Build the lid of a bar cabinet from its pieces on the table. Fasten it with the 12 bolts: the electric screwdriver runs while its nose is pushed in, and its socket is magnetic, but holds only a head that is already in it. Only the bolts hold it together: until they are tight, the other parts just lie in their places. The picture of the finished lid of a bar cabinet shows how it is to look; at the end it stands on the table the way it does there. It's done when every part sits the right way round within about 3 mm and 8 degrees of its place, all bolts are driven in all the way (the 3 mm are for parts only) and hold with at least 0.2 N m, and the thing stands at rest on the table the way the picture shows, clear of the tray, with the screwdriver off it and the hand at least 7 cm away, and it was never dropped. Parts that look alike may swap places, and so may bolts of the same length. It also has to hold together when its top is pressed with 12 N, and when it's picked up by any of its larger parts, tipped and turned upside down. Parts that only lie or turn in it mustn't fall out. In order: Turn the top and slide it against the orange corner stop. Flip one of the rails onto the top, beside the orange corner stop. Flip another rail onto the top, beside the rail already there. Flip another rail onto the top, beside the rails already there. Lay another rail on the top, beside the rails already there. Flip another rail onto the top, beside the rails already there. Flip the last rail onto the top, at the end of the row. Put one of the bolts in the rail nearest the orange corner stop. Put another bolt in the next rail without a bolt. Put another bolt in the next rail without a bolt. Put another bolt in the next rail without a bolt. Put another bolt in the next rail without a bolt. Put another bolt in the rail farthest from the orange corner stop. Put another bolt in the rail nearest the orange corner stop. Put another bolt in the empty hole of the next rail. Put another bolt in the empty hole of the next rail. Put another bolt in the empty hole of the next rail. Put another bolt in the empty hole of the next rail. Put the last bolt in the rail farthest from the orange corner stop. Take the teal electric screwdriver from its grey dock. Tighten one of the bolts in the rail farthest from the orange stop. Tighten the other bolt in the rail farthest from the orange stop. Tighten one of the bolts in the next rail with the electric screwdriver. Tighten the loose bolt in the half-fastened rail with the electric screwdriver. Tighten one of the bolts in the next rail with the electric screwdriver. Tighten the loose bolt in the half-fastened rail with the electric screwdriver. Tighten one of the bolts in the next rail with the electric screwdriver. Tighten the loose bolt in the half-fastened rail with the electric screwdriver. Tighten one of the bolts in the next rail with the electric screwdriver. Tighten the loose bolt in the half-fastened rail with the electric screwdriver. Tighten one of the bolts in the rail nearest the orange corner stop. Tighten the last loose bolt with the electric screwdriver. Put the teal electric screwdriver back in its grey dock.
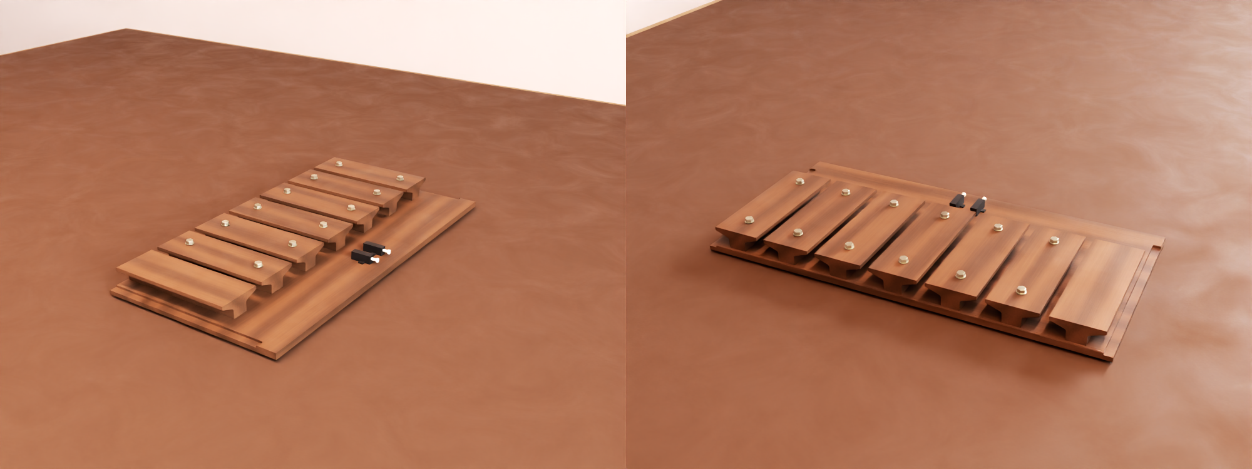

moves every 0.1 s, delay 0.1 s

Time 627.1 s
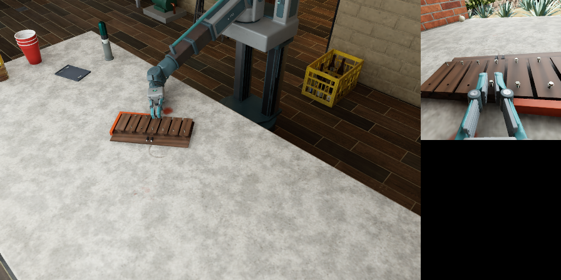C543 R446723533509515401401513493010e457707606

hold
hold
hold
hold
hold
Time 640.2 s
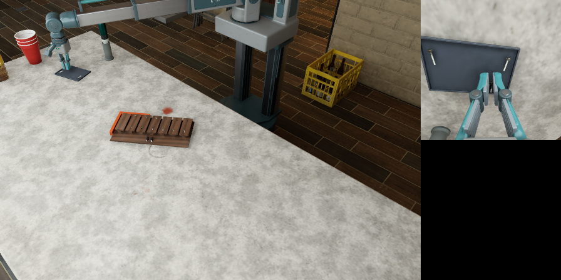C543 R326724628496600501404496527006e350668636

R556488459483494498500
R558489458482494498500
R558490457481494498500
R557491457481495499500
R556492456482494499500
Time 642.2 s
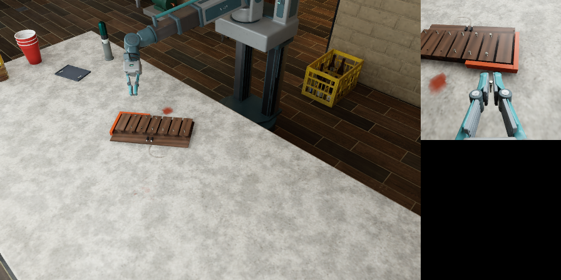C543 R423713556508551415400505493006e436680620

R557500459482497502500
R556500459482497503500
R555501460481498503500
R553504461482498503500
R544509468485499502500
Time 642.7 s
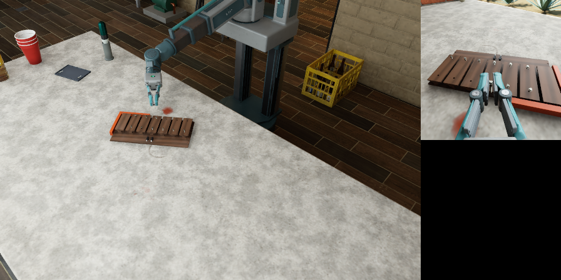C543 R446713539510528404401498489006e456691611

R530514478490499501500
R516515489
hold
hold
hold
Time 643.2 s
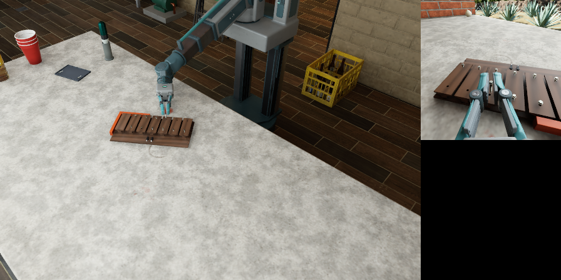C543 R456718532511517402401496489006e466701605

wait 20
R501500500499500500500
R502502500
R502504501498500500500
R502504501
R501504501
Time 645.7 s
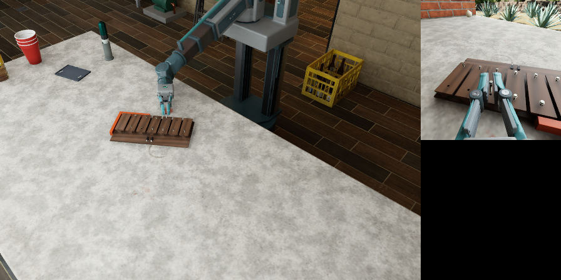C543 R457718532511516402401495488006e466702605

R500503500
R500503500
hold
R500502500
R500503500
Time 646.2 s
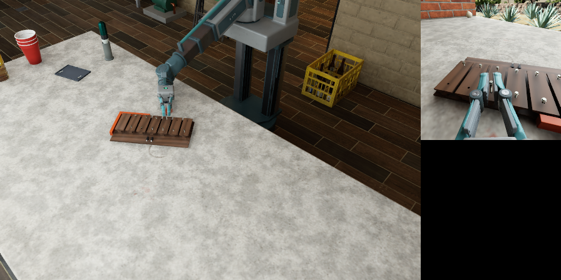C543 R457720532511515402401495488006e466704605

R500505500
R500506500
R500505500
R500505500
R500505500
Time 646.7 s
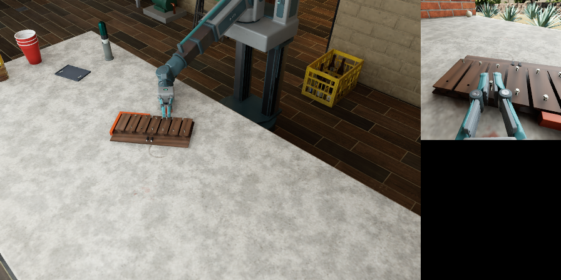C543 R457721532511515402401495489006e466705605

hold
hold
hold
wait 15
R500500500500500500515
R500500500500500500504
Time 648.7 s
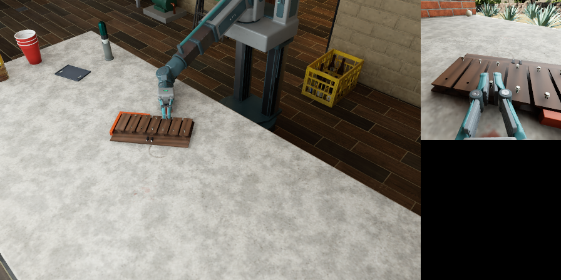C543 R457723532511515402401495488006e466706605

hold
hold
hold
hold
hold
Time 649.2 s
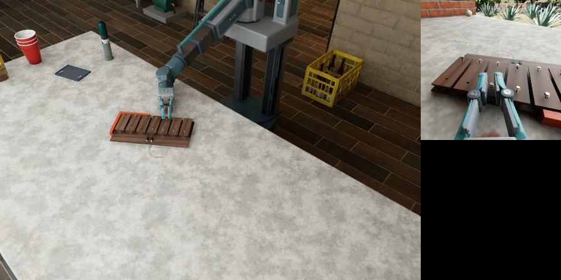C543 R457723532511515402401495488010e466706605

hold
hold
hold
hold
hold
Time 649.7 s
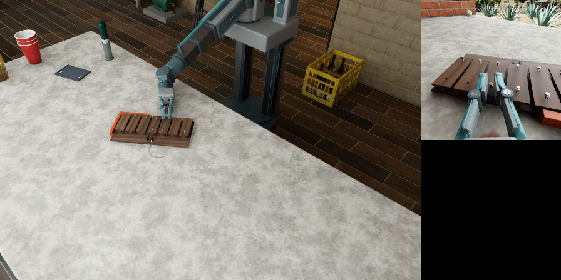C543 R457723532511515402401495488010e466706605

hold
hold
hold
hold
hold
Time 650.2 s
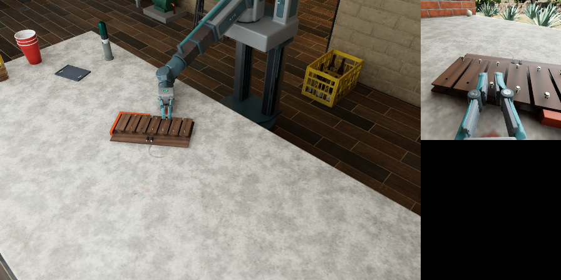C543 R457723532511515402401495488010e466706605

hold
hold
hold
hold
hold
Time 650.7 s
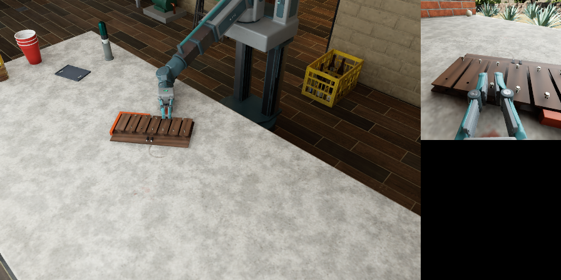C543 R457723532511515402401495488010e466706605

hold
hold
hold
hold
hold
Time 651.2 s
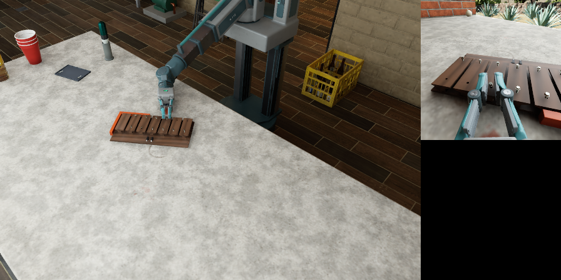C543 R457723532511515402401495488010e466706605

R500499500
R500495499
R499489500
R493484505502500499500
R484482512506500498500
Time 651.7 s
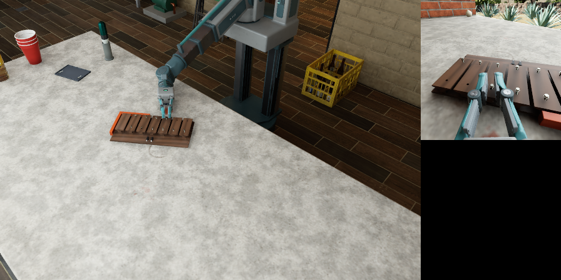C543 R457721532511515402401495488010e466705605

R470485522511501495500
R458489530516501493500
R448492535519502492500
R444494537520503492500
R443496538521504492500
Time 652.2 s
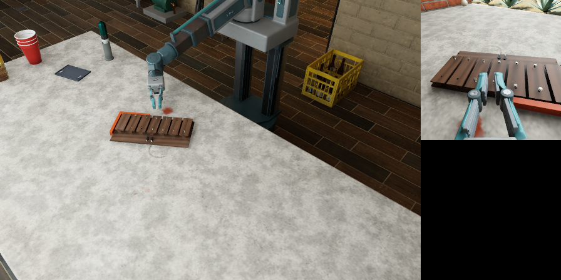C543 R444715541512530405401504489010e455693611

R443498539521504492500
R443499539521504492500
R444500538520505492500
R444501538520505493500
R444501538521506493500
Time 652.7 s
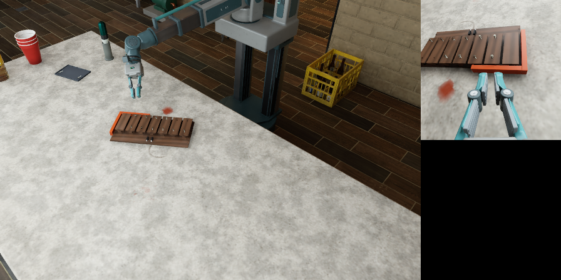C543 R420714557512555417402518498010e434680618

R443501538521506494500
R443501538521506494500
R444501538521507495500
R444501538521507495500
R444502539521508495500
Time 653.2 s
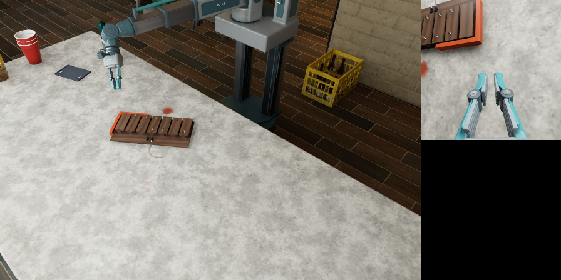C543 R397714573512576436404526513010e412671621

R443503540521507496500
R444505540521508496500
R445504539520508497500
R447504538520508497500
R448504538521508498500
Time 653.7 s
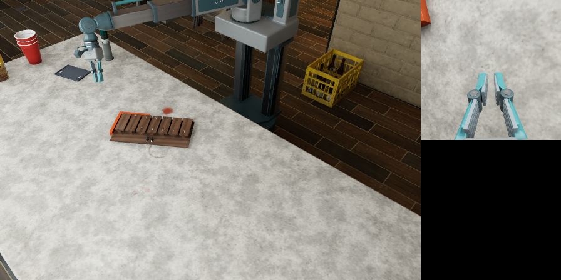C543 R373716589511591460409525532010e389664623

R447506538521509498500
R446508538521509499500
R446512537520509500500
R451515533518508500500
R464518525513506500500
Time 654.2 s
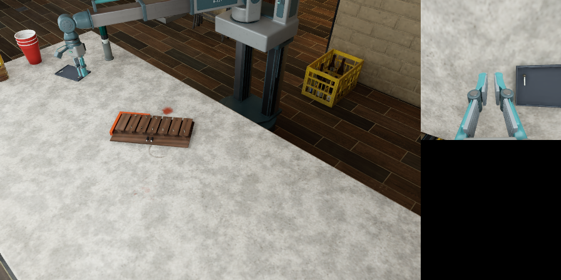C543 R351719605510599486414516549010e368663623

R478517516509503500500
R491512507
R497506502
hold
hold
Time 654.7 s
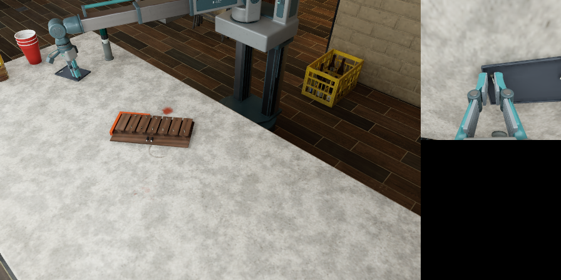C543 R341725612510599499417509555010e358668622

hold
hold
hold
hold
hold
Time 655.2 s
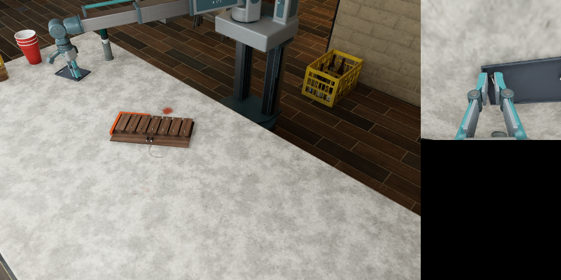C543 R341725612510599499417509555010e358668622

hold
hold
hold
hold
hold
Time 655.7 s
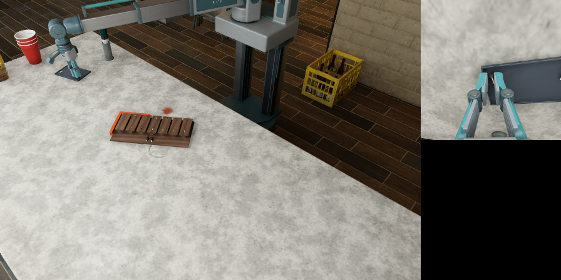C543 R341725612510599499417509555010e358668622

hold
hold
hold
hold
hold
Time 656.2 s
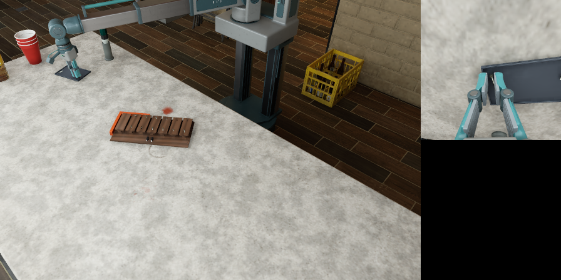C543 R341725612510599499417509555010e358668622

hold
hold
R500501501500502500500
R501503501500503500500
R501505501500503500500
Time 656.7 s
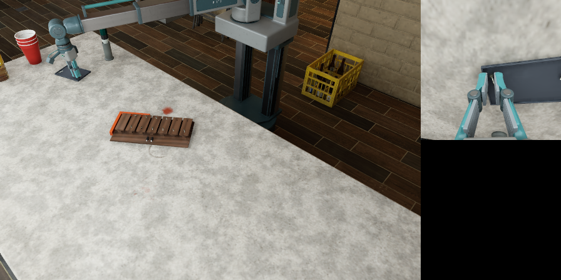C543 R341725612510599499417509555010e358668622

R500507501
R500507501
R500506500
R500504500
R500503500
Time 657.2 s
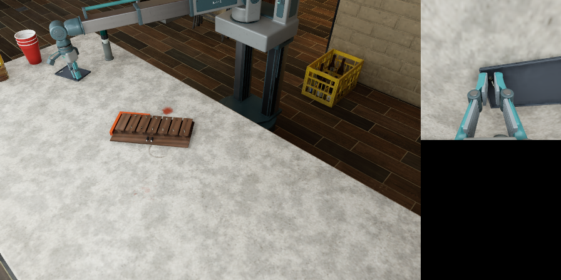C543 R341727612510599499419509557010e358670623

R499502500
R498502501
R496502501
R495503502
R495503502
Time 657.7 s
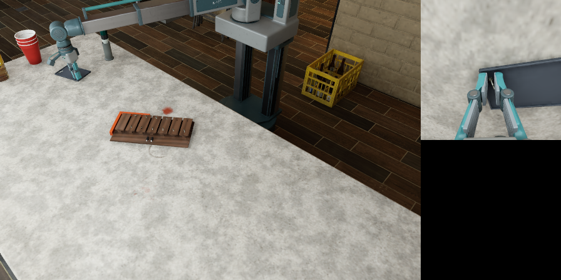C543 R341728612510599498419509557011e358671623

hold
hold
hold
hold
hold
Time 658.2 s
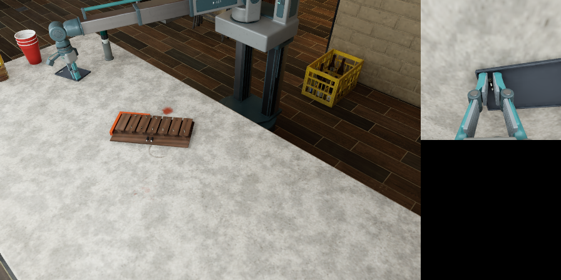C543 R340728613510599499419509557010e357671623

hold
hold
hold
hold
hold
R500501500500500500490
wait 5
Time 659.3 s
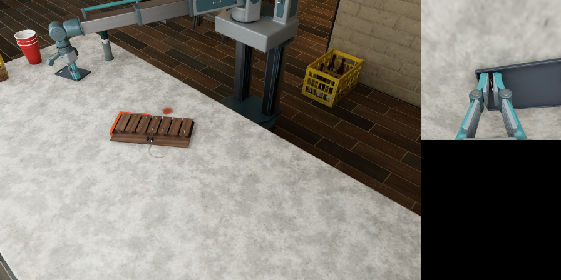C543 R340728613510600499419509557006e357671623

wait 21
R500500500
R502495499499500500500
R505489497498499500500
R518484488494498500500
R533482478490496499500
R547484469485494499500
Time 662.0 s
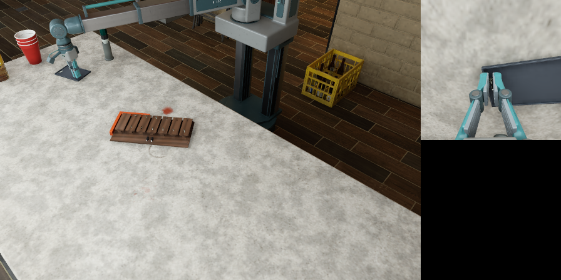C543 R342725611510599495418511556006e359669623

R554485465482493499500
R558488463481492499500
R559489461481492500500
R559491460480492500500
R558492461480492501500
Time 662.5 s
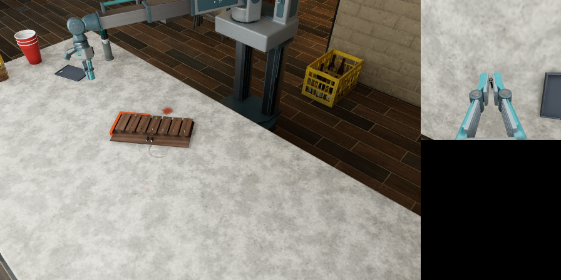C543 R366719596512595472413524542006e379665623

R557494462480493501500
R557496462480493501500
R557496462480493502500
R558495462480493502500
R559494462480493503500
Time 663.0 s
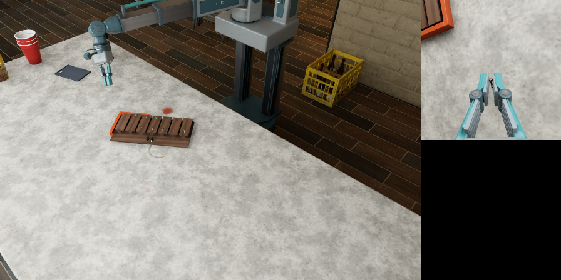C543 R392716578515582445408532523006e406669621

R559493463480494503500
R559494463480494503500
R559495463480495504500
R559497463480495504500
R559497463480495505500
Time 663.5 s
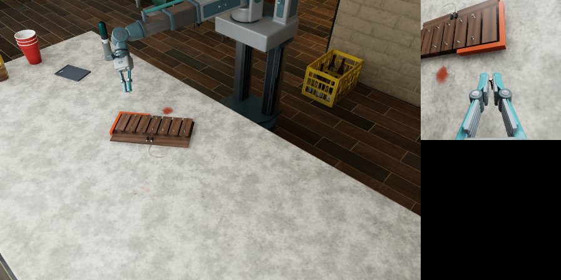C543 R415714564516566427405531507006e424674619

R559498463480495505500
R559499463480496505500
R559499462480496505500
R559500462480497505500
R558502461480497506500
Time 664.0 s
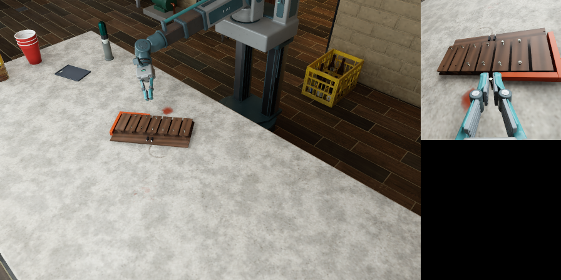C543 R439713548517544412403524493006e446683615

R557503462480497506500
R556505464480498506500
R553507466482498506500
R540511475486499504500
R524515484
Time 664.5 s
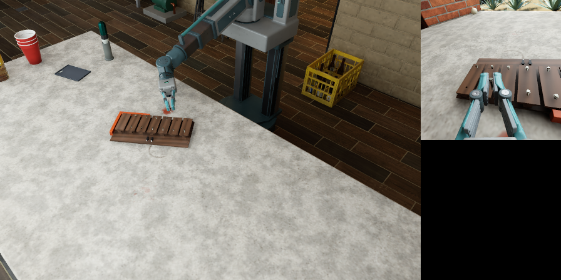C543 R463715533517520403402512485006e467696606

R510513493496500501500
hold
hold
hold
hold
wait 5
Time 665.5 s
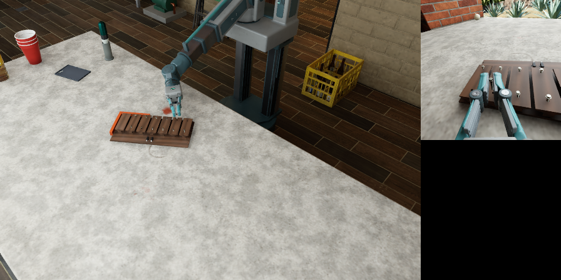C543 R467719530517515403402510484006e472703604

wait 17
R500501501
R500502501499500501500
R500503501
R500503501
R500503500
R500503500
R500503500
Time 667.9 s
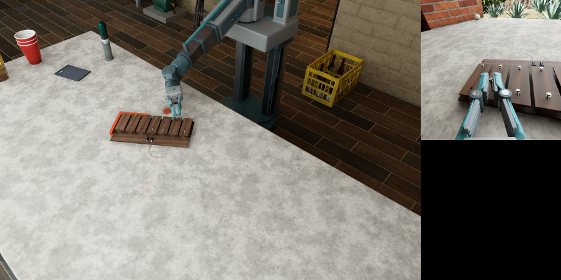C543 R467720531517514402402509484006e472704604

R500503500
R500503500
hold
R500503500
R500503500
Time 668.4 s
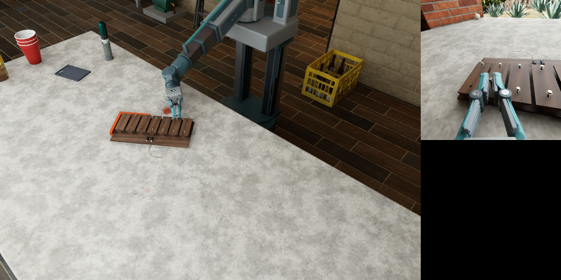C543 R467721531517514402402509484006e472705604

R500504500
R500504500
R500504500
R500504500
R500503500
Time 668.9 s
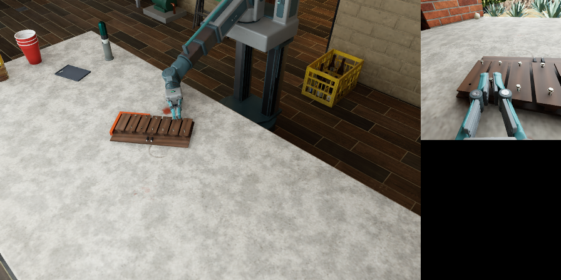C543 R467723531517514402402509484006e472706604

hold
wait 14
R500500500500500500514
R500500500500500500504
hold
hold
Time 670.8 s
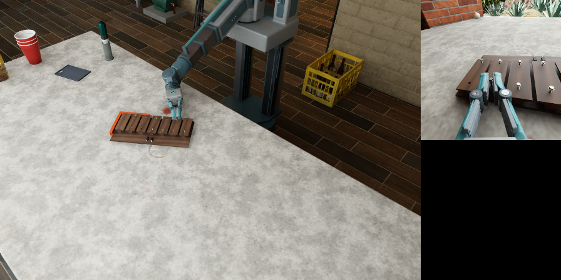C543 R467723531517514402402509484006e472707604

hold
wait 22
R500497500
R500492500
R495487503502500500500
R487484508504500499500
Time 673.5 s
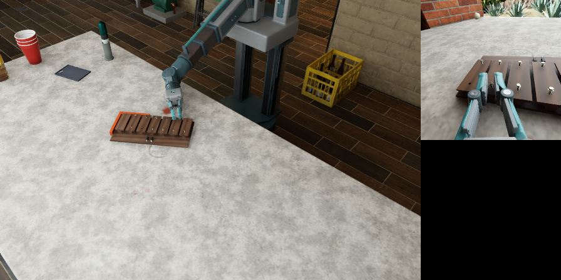C543 R467722531517514402402509484010e472705604

R473484516508500499500
R459486524512501498500
R450490531515501498500
R445492534516502498500
R443494536517502498500
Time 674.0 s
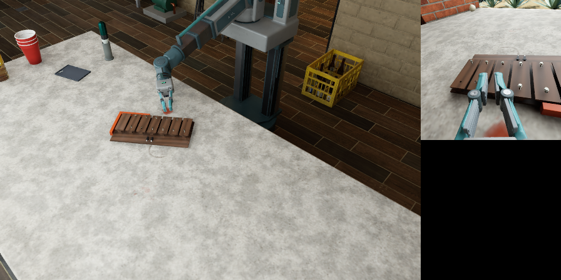C543 R453716539517528405402513487010e459693610

R442496536517503498500
R442498537517503498500
R442500537517503498500
R442501536517503498500
R442500536517504499500
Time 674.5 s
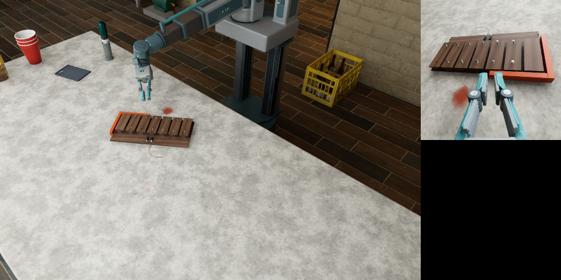C543 R431715553515547413402518493010e442684617

R442500536517504499500
R442500537517504499500
R442500536518504499500
R442500536518504499500
R442500536517504499500
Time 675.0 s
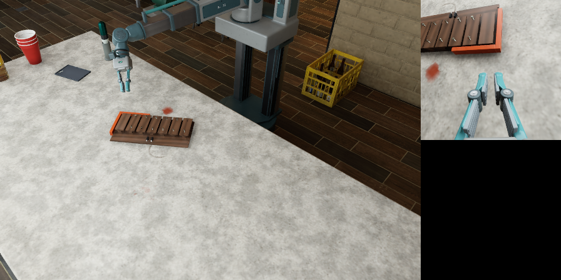C543 R407715568512567427402521503010e422675622

R441500536517505500500
R440501536517505500500
R441500536517505500500
R441501536517505500500
R441503536517505501500
